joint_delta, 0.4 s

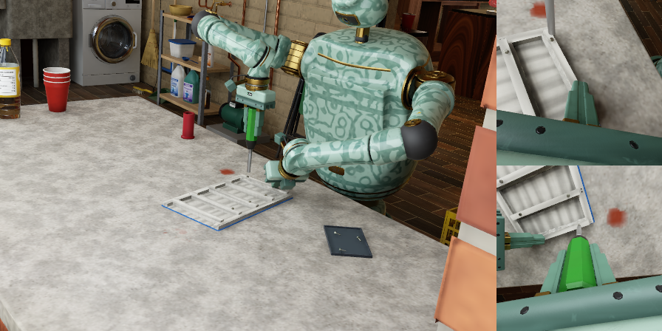R joints 125 37 -103 125 -106 97 -125, 414 -127 920, -1 0 -100, 0 -100 0, 31. L joints 96 29 -107 101 -64 50 -88, 409 -25 792, -38 -66 -64, -87 50 -1, 0. Torso joints 203. Base. Camera 1642 1023 1415, -69 -64 -34, -70 70 9

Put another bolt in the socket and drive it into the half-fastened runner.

R540501522482538538465490 L513503500512497500518500 B500500500
